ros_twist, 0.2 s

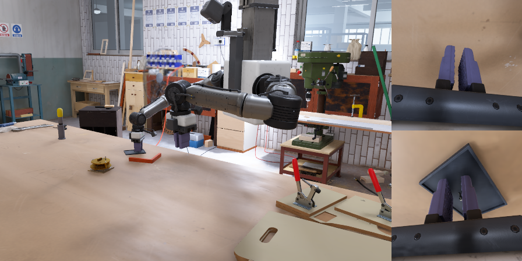R 435 -497 21, 0 0 -100, 51 86 0, 16. L 489 330 262, -8 -3 -100, -34 94 0, 10. Base. Camera 894 1362 557, -39 -89 -22, -92 40 1

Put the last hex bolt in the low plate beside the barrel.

right_twist: {linear: {x: 0.000, y: -0.001, z: -0.012}, angular: {x: 0.00, y: 0.00, z: 0.00}}
right_gripper: {position: 0.010}
left_twist: {linear: {x: 0.000, y: 0.000, z: 0.000}, angular: {x: 0.00, y: 0.00, z: 0.00}}
left_gripper: {position: 0.010}
cmd_vel: {linear: {x: 0.000, y: 0.000}, angular: {z: 0.00}}
